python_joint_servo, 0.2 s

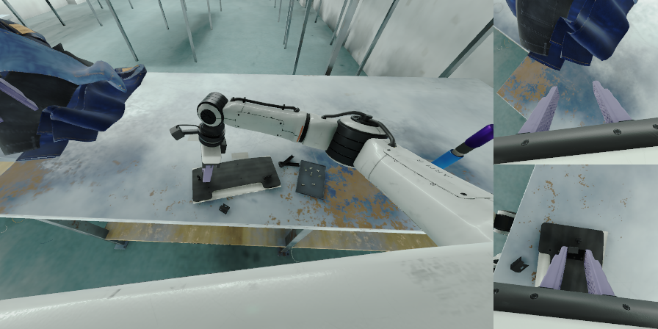R joints 71 3 -81 74 76 -79 -28, 466 99 51, -2 26 -97, 99 10 0, 32. L joints 70 57 -37 69 49 -95 32, 588 582 257, 38 27 -88, 59 -81 1, 66. Torso joints 332. Base. Head -6 54. Camera 143 -8 531, 59 -6 -81, -10 -99 0
right.servo_j([1.238, 0.058, -1.412, 1.285, 1.332, -1.372, -0.488])
right.gripper.move(0.032)
left.servo_j([1.227, 1.003, -0.650, 1.206, 0.854, -1.657, 0.554])
left.gripper.move(0.066)
torso.move(0.332)
base.move(0.000, 0.000, 0.000)
head.move(-0.105, 0.942)

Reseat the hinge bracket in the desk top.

right.servo_j([1.218, 0.048, -1.422, 1.269, 1.314, -1.353, -0.493])
right.gripper.move(0.023)
